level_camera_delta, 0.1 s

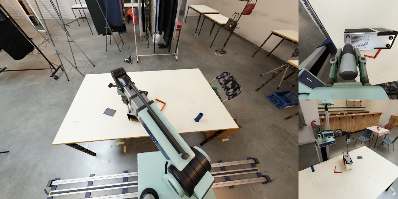R -175 586 468, 0 100 0, 25 0 97, 34. Base. Camera 1678, 0 78 63, 100 0 0

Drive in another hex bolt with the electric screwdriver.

R502499501500500500466
